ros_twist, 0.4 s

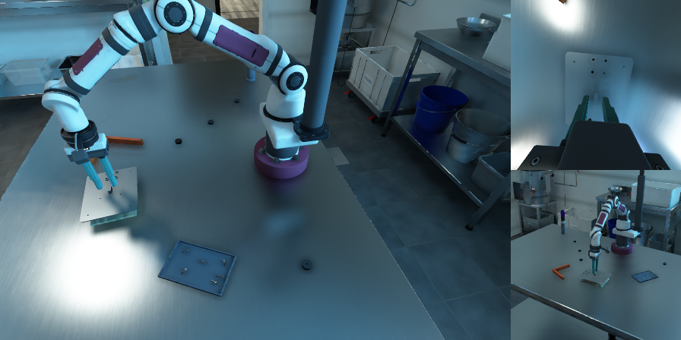R 494 72 70, 0 0 -100, -99 -11 0, 24. Camera 218 646 588, -15 -72 -68, -98 20 0

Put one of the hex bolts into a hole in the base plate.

twist: {linear: {x: -0.001, y: -0.002, z: 0.019}, angular: {x: 0.00, y: 0.00, z: 0.00}}
gripper: {position: 0.024}
